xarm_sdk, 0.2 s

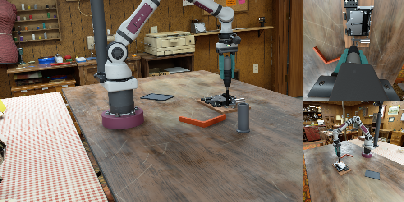R 445 -67 152, 0 0 -100, 99 -10 0, 32. Camera -315 -1402 450, 29 92 -25, 95 -32 -7
arm.set_servo_cartesian([444.9, -67.4, 152.2, 180.0, -0.1, 84.2])
arm.set_gripper_position(342)

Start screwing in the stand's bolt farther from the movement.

arm.set_servo_cartesian([444.9, -67.4, 149.2, 179.9, 0.1, 84.1])
arm.set_gripper_position(4)
